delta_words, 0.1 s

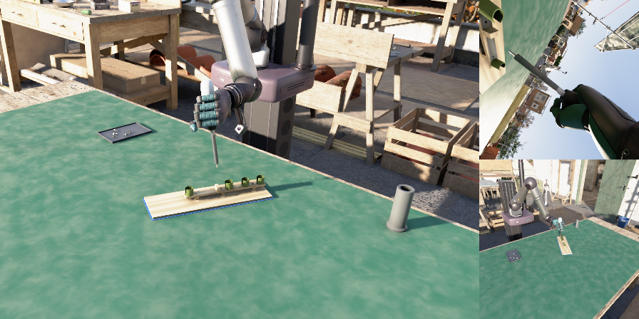R -111 404 1010, -93 12 -34, 33 -8 -94, 0, tips 35 65 102, 20 38 68, 6 37 68, -9 32 64, -22 31 61. Base. Camera 604, 2 44 90, 100 -5 0

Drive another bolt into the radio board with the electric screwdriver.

R right 29 down 6 near 37 tipaway 4 ccw 9 tipleft 7t498503498i502508488m501508489r498510491l501509488 B500500500
